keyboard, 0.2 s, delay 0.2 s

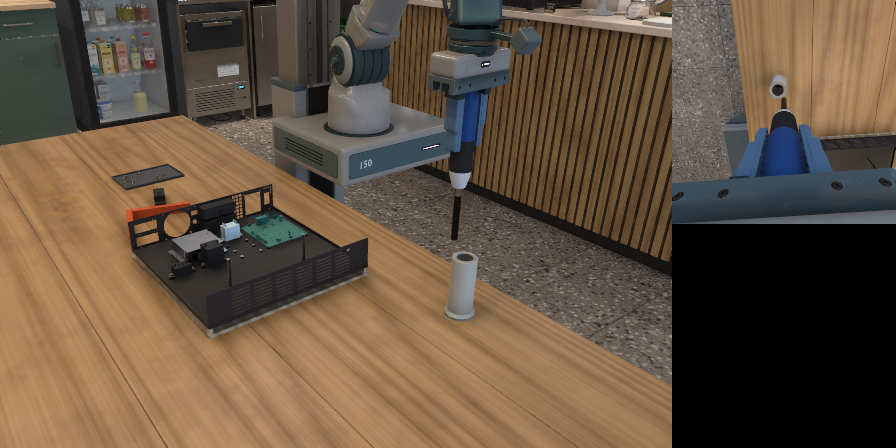R 178 259 811, 0 100 -1, -78 0 -62, 32. Base. Camera 1304, 0 43 90, 100 0 0

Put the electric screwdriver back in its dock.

> d1 f2 w1 x32
